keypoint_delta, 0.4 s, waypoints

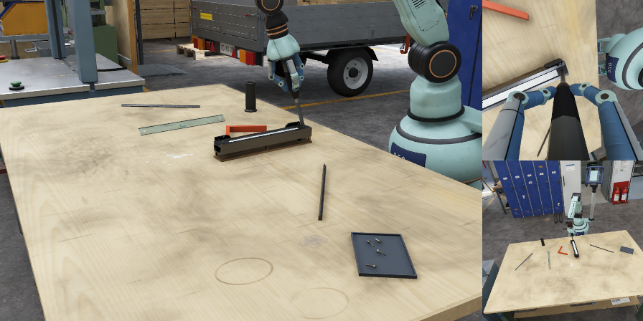R 146 314 1492, 28 96 5, 92 -26 -31, 23, tips 0 -19 145, 20 9 147, -15 10 145. Base. Camera 489, 0 34 94, 100 1 0

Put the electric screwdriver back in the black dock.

R471504496541488500511490509t500527484i462480472m531481475 B500500500
